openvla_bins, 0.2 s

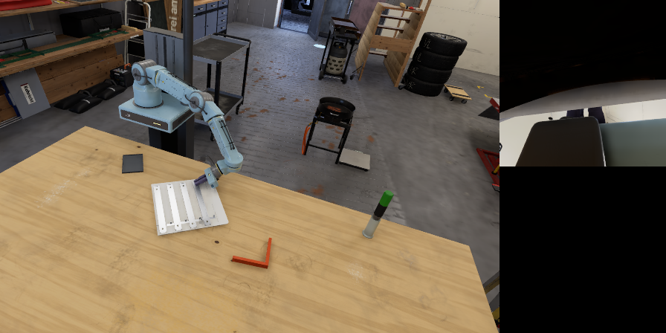R -245 71 1402, -87 49 0, 33 59 -74, 6. Base. Camera 1691, 12 -80 -58

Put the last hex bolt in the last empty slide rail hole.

128 128 128 128 128 128 75 128 128 128
